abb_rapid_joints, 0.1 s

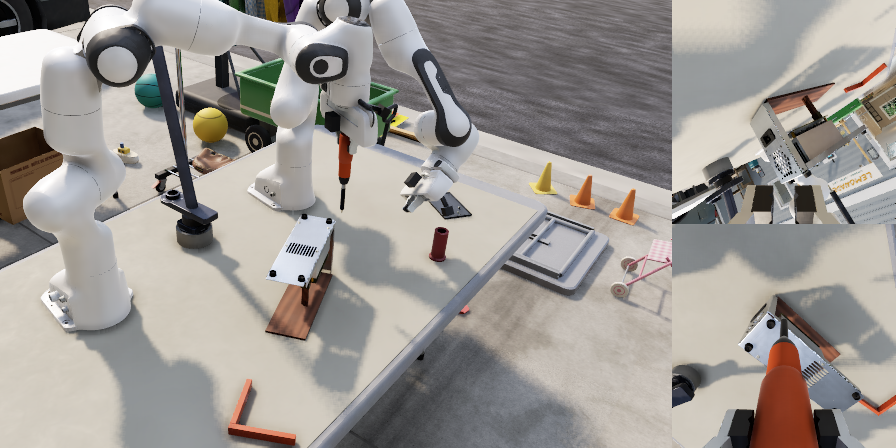R joints 19 6 36 103 -4 71 -10, 414 114 390, 1 1 -100, 91 -41 0, 35. L joints -26 12 13 137 50 68 -7, 490 327 156, -14 -79 -60, 70 -50 50, 12. Camera 1164 -1007 1012, -48 70 -53, 80 59 6
T_ROB_R: MoveAbsJ [19.2,6.4,35.6,103.5,-3.6,70.7,-9.9], vmax, fine, tool0;
T_ROB_R: g_MoveTo 34.5;
T_ROB_L: MoveAbsJ [-25.8,12.4,13.1,136.7,49.7,67.8,-6.7], vmax, fine, tool0;
T_ROB_L: g_MoveTo 12.2;

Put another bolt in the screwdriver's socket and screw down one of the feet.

T_ROB_R: MoveAbsJ [19.6,3.4,35.5,106.7,-2.0,69.8,-0.9], vmax, fine, tool0;
T_ROB_R: g_MoveTo 0.0;
T_ROB_L: MoveAbsJ [-26.4,12.1,11.8,136.7,45.5,64.3,-13.6], vmax, fine, tool0;
